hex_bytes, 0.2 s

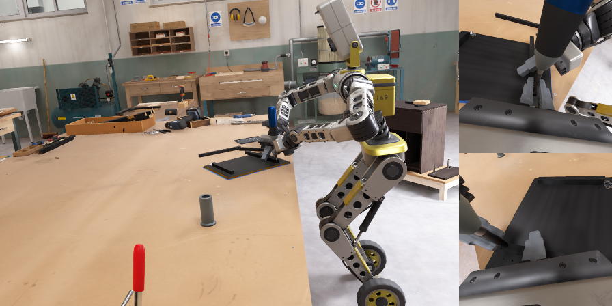R 112 498 1716, -46 58 -68, -83 -1 56, 0. L 163 464 1682, -37 52 77, 90 1 43, 10. Base. Camera 521, -2 26 97, 100 8 0

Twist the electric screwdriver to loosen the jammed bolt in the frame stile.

800800800800800800FFF80981680995E80873BFF9800800800
